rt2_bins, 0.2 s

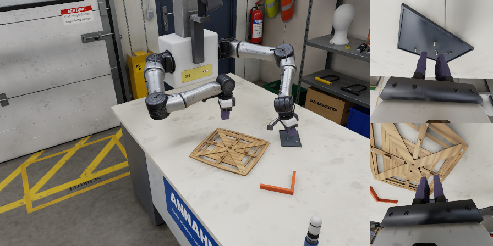R 459 -73 154, 0 0 -100, -89 45 0, 13. L 627 213 44, 11 31 -94, -94 34 0, 22. Base. Camera 1524 -851 896, -77 40 -51, 49 87 -6

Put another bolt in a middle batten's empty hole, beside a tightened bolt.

0 128 128 128 128 128 128 219 126 128 128 130 128 125 195 128 128 128
